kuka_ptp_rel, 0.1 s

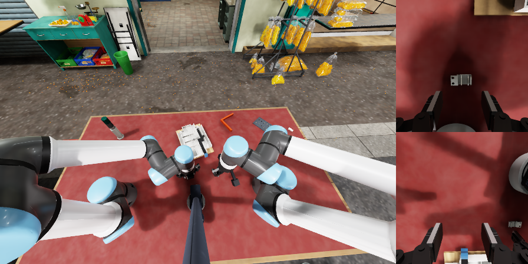R joints 50 -33 139 106 90 33, 113 -146 173, -1 1 -100, -30 95 1, 50. L joints 58 -1 136 135 90 -104, 144 33 71, 0 -2 -100, 30 -95 2, 50. Camera -89 -5 852, 56 -4 -83, -6 -100 0

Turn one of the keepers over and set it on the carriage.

L: PTP_REL {A1 0.00, A2 0.69, A3 0.36, A4 1.05, A5 0.00, A6 0.00}
L: GRIP(53.1)
